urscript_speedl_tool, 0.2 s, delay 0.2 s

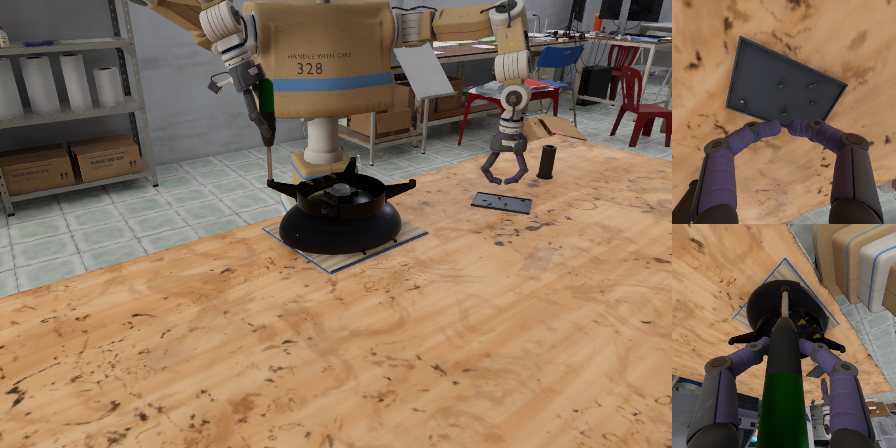R -150 293 1101, 37 93 -5, 14 0 99, 25, tips 0 -21 145, 0 21 146. L 445 494 1267, 0 100 0, -100 0 -2, 6, tips 0 12 130, 0 -11 130. Base. Camera 542, 0 43 90, 100 0 0

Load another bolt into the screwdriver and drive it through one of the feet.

speedl(in_tool([0.000, 0.000, 0.000, 0.00, 0.00, 0.00]), a=5) # right
rq_move(235) # right
set_thumb([0.000, 0.000, 0.000]) # right
set_index([0.000, 0.000, 0.000]) # right
speedl(in_tool([0.000, 0.000, 0.000, 0.00, 0.00, 0.00]), a=5) # left
rq_move(244) # left
set_thumb([0.000, 0.000, 0.000]) # left
set_index([0.000, 0.000, 0.000]) # left
set_base([0.000, 0.000, 0.00])
